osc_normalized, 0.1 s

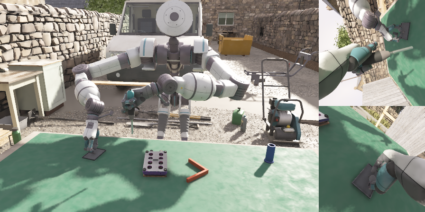R 761 -384 22, 4 0 -100, 100 0 4, 2, tips 24 43 133, 27 75 135, 9 55 93. L 860 -178 306, 81 -43 -39, 45 89 -3, 0, tips 85 -118 97, 30 -39 89, 7 -40 73. Base. Camera 1878 126 689, -94 -12 -33, -13 99 0

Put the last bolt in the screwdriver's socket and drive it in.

[0.003, 0.003, -0.018, -0.002, -0.004, 0.007, 1.00, 0.006, 0.051, -0.016, 0.011, -0.047, -0.019, 0.000, -0.003, -0.013, 0.000, 0.000, 0.000, 0.000, 0.000, 0.000, 1.00, 0.000, 0.000, 0.000, 0.000, 0.000, 0.000, 0.000, 0.000, 0.000, 0.000, 0.000, 0.000]
